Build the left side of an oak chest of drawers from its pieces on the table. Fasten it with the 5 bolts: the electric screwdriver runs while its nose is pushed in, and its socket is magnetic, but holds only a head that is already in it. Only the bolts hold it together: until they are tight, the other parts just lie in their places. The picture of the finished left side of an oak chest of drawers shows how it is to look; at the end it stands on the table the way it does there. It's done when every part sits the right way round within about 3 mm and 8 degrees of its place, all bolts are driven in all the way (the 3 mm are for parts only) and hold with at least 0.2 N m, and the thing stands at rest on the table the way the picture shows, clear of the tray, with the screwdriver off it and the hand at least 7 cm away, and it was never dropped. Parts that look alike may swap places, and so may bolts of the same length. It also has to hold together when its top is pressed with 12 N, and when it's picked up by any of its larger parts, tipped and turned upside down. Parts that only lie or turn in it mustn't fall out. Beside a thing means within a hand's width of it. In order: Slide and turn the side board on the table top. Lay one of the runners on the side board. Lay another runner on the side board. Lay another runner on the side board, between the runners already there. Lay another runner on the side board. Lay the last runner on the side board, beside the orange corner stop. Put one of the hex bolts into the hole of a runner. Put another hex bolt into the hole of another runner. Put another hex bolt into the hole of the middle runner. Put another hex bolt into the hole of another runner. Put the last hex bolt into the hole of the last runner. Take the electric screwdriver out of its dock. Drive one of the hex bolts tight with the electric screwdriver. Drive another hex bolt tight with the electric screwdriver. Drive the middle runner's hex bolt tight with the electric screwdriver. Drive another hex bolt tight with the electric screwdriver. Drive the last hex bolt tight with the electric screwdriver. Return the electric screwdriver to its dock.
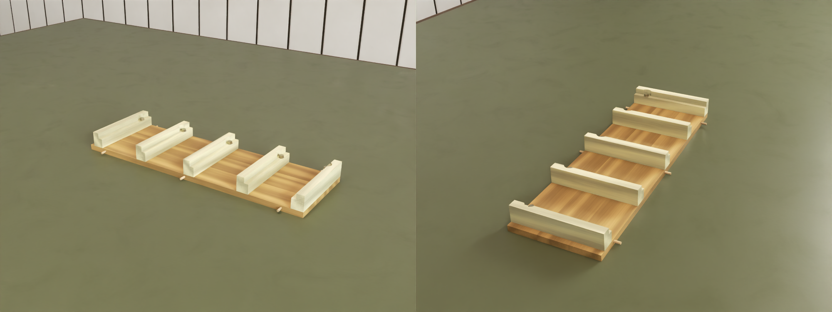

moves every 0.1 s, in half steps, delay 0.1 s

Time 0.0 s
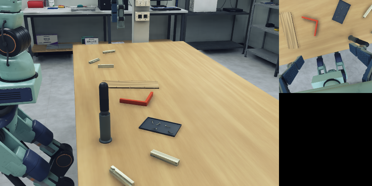C523 R478543525501600499522499402138e391467515

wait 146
R500500500500500500486
R500506506
R499514512
R502528528500502500500
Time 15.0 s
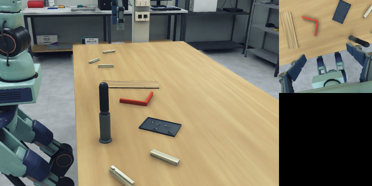C523 R478544526501600499522499402123e391467515

R503542546500504500500
R504558560500506500500
R503566568500506500500
R503570572500506500500
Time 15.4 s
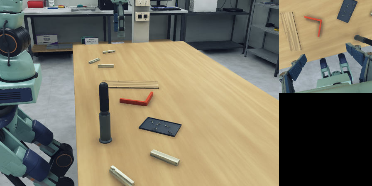C523 R478554537500600499519499402124e394468516

R502570574500506498500
R503572572502506498500
R501574572502504500500
R500574574502504500500
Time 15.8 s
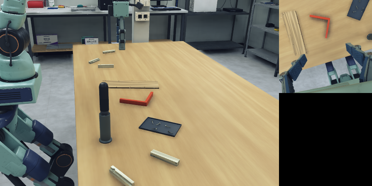C523 R479570553500600499514499401124e402470520

R500574576500506498500
R502572574500506498500
R505570573502506498500
R505570573502506498500
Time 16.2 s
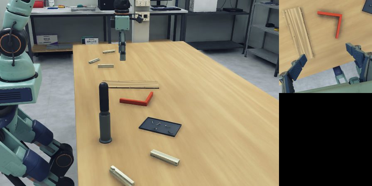C523 R479586569500600498510498400124e413474526

R505568571502506498500
R505570571502506500500
R503572570502506500500
R503572572502504498500
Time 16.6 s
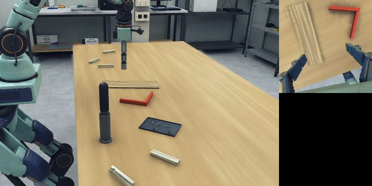C523 R480602585500600499505499400124e424482536

R503570572500504498500
R505568565500506498500
R504566556502506498500
R503554538
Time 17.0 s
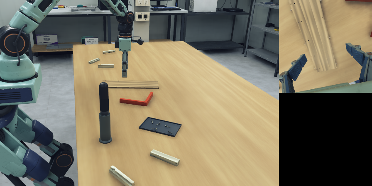C523 R481617600500600498501498400124e433493548

R503536518
R502518506
R500506500
hold
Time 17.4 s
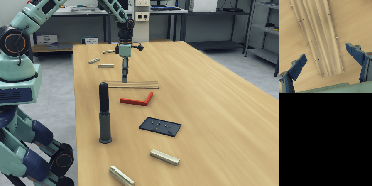C523 R481624604500600499500499400124e436499553

R500500500
hold
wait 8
R498508502
R494520504500498500500
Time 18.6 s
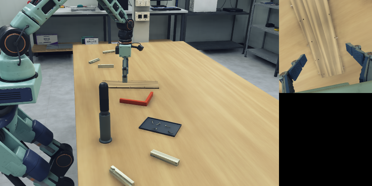C523 R481624604500600499500499400124e436499553

R494532504
R494538504500498500500
R496534504
R500520502
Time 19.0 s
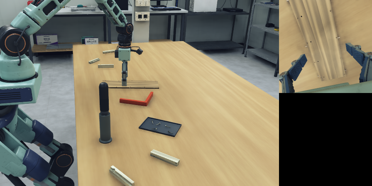C523 R480631605500600499501499400124e437502555

R502508500
R500502500
hold
R500500500500500500468
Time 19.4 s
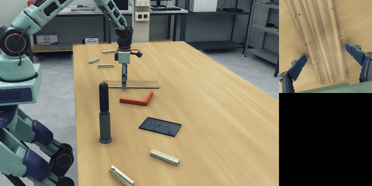C523 R479634605500600499502499400124e438503556

hold
hold
hold
hold
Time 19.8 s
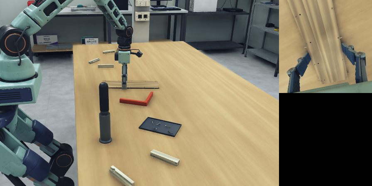C523 R480633605500600499502499400100e438503556

hold
hold
R500502502500500500490
hold
hold
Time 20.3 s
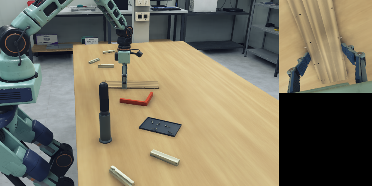C523 R480633605500600499502499400100e438503556

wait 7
R498502500500502500500
R496500500500504500500
R492500501500508500500
R488500501500514500500
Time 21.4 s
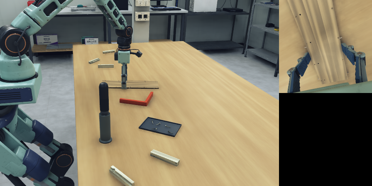C523 R479633605501600499500499400100e437503557

R484500499500520500500
R478500498500524500500
R474500498500530500500
R472500498500534500500
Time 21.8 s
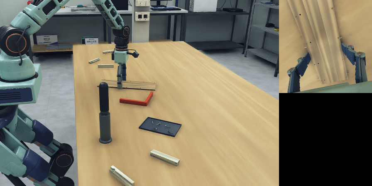C523 R475633605501600499484499401100e435501558

R474500498500534500500
R474500498500532500500
R478500498500528500500
R484500499500520500500
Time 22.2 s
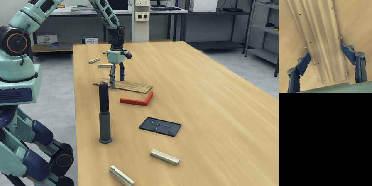C523 R470633604500600499459499409100e430499560

R488500501500514500500
R492500501500510500500
R496500500
hold
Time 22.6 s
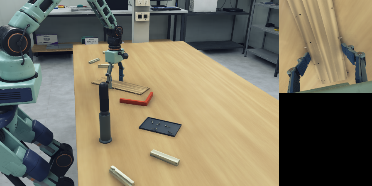C523 R467633605500600499450499413100e428497561

R500500500
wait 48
R500500500500500500514
hold
hold
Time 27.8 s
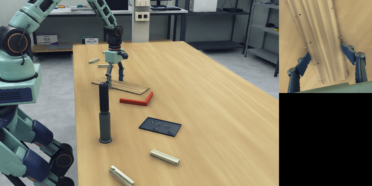C523 R467633604500600499450499413100e428497561

hold
hold
R500492500
R498480500e499490488
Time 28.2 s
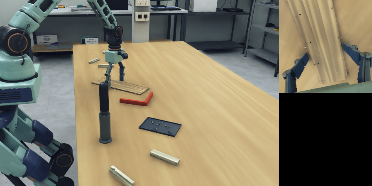C523 R467633604500600499450499413114e428497561

R497460512502502504500
R496442526505506508500
R492446556509510515500
R486464585514512523500
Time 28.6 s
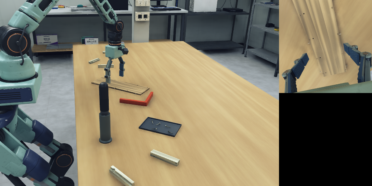C523 R466625607497600501448499414114e427494558

R482486603518514529500
R482494605520516530500
R480496607522518528500
R478498609522518526500
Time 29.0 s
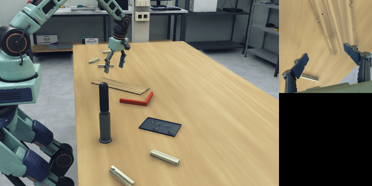C523 R463619628479597514440498420114e434502560

R480498607524518526500
R480496607526518526500
R482496605526518524500
R482496611528518524500
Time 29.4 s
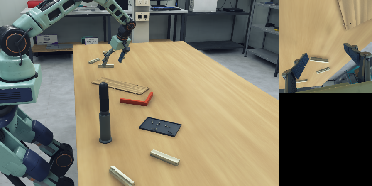C523 R459618651464587532430498428114e440514564

R482498611528520524500
R484498605528520522500
R482496601529518520500
R483498591527516518500
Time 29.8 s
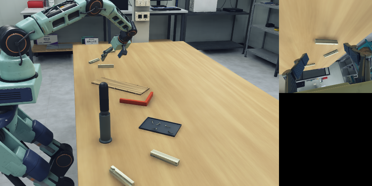C523 R455617674455572553422497438114e445528569

R487500573523512514500
R492500548515510509500
R496500526
R497500508504502500500
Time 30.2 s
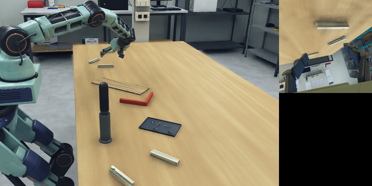C523 R452616690453557567417497445114e446540572

R500502502
hold
hold
hold
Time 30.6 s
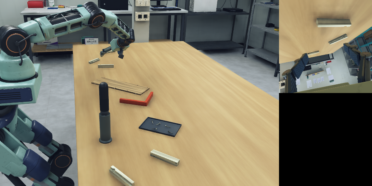C523 R452616691454556569416498445114e446540572

B500503500
B501507500
B501511500
B502515500
B502519500
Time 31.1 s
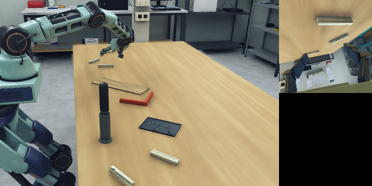C523 R451616694454556569416498445114e446540574

B502522500
B502525500
B503528500
B504530500
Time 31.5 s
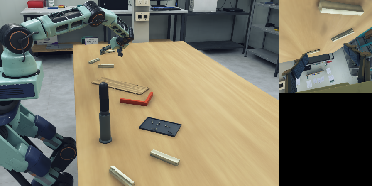C523 R450616703454556569416498445114e444540584

B504533499
B503535499
B503536500
B504537500
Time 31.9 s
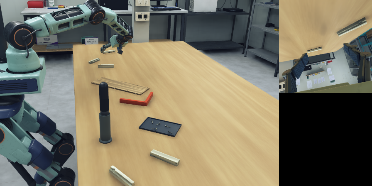C523 R449616717454556569416498445114e443540598

B504538500
B504538500
B504537500
B504537500
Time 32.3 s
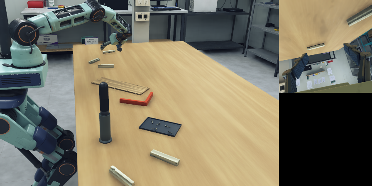C523 R446616734454556569416498445114e440540615

B504535500
B504534499
B503532499
B503529500
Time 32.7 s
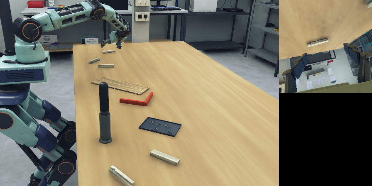C523 R444616749454556569416498446114e439540630

B503526500
B503523500
B502520500
B501516500
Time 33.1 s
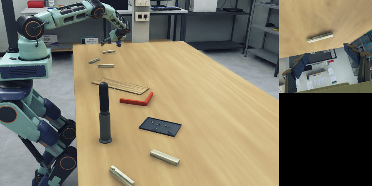C523 R443616761454556569416498446114e437540642

B501512500
B501508500
hold
hold
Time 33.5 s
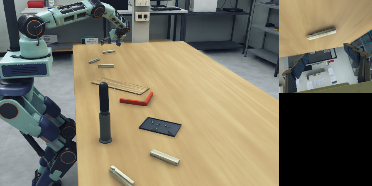C523 R442616767454556569416498446114e436540647

hold
hold
hold
hold
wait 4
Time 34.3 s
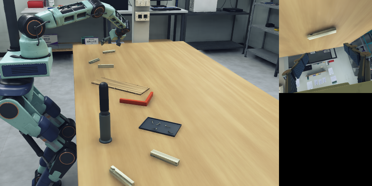C523 R442616767454556569416498446114e436540648

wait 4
R500502500
R498510500
R496520498
R494532498
R494536498
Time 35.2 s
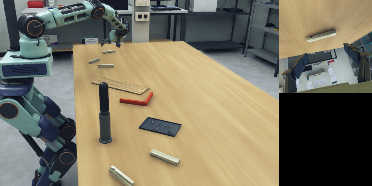C523 R442619766454556569416498446114e436541648

R494530500
R496518500
R498508500
hold
